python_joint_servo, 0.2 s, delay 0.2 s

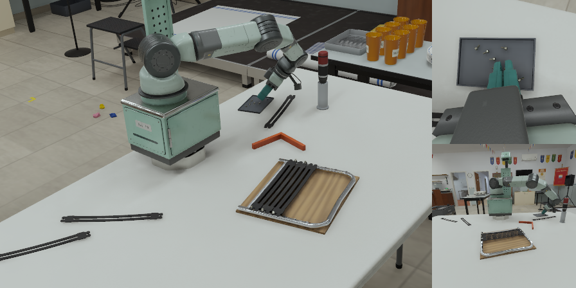R joints -59 86 46 63 -20 66 -117, -27 504 33, -55 -28 -79, -45 89 0, 6. Camera 1361 -1194 1006, -62 63 -47, 74 67 -8
arm.servo_j([-1.036, 1.495, 0.806, 1.095, -0.344, 1.154, -2.045])
arm.gripper.move(0.006)

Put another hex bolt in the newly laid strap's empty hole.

arm.servo_j([-0.918, 1.232, 0.682, 1.473, -0.401, 0.824, -1.796])
arm.gripper.move(0.004)
